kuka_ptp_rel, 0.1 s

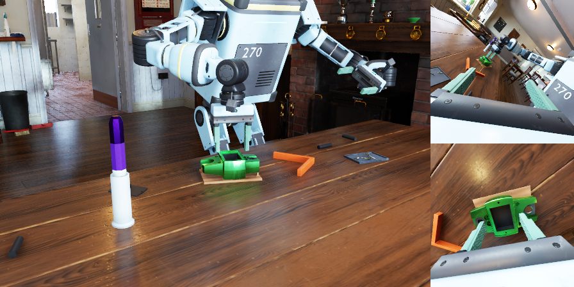R joints 82 65 -72 91 -102 81 -129, 484 -438 87, 1 0 -100, -44 -90 0, 72. L joints 53 50 -45 101 146 -54 121, 450 124 226, 0 -100 0, -86 0 50, 110. Torso joints 448. Base. Camera 1336 -1097 405, -79 55 -28, 58 82 0

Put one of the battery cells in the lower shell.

R: PTP_REL {A1 1.18, A2 -0.47, A3 0.53, A4 -1.27, A5 0.45, A6 1.43, A7 -0.98}
